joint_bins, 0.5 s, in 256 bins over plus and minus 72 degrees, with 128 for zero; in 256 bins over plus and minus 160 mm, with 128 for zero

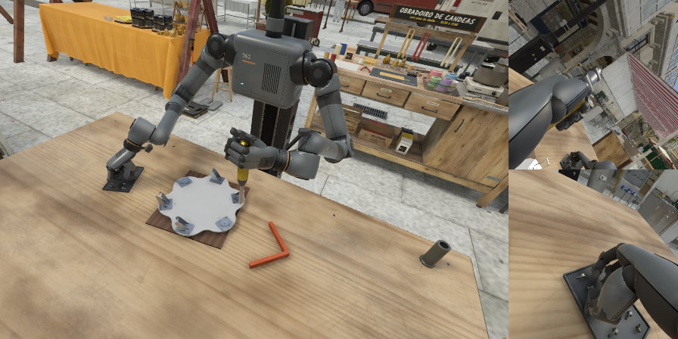R joints 13 35 -26 94 7 -63 68, 618 -293 8, 10 13 -99, 87 -50 2, 2, tips 17 33 108, 25 60 109, 6 44 75, -13 40 67. L joints 10 34 2 114 114 -46 32, 556 123 344, -15 -98 14, -98 13 -11, 0, tips 69 -94 79, 25 -48 80, 6 -44 76, -13 -41 73. Torso joints 637. Camera 1036 405 690, -72 -30 -63, -46 88 11

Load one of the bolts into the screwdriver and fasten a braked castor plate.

128 128 128 127 127 130 128 6 128 128 128 128 128 128 128 128 128 128 128 128 128 128 128 128 128 128 128 0 128 128 128 128 128 128 128 128 128 128 128 128 128
